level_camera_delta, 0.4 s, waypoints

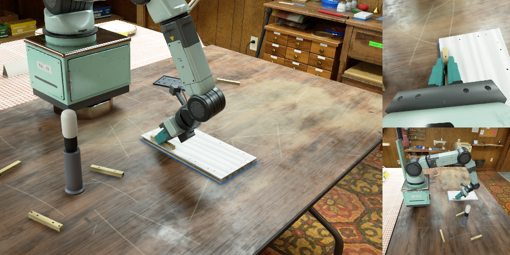R -53 621 1131, -50 71 49, 68 -2 73, 13. Camera 655, 2 46 89, 100 -5 0

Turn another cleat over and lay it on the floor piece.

R499497500500500500512
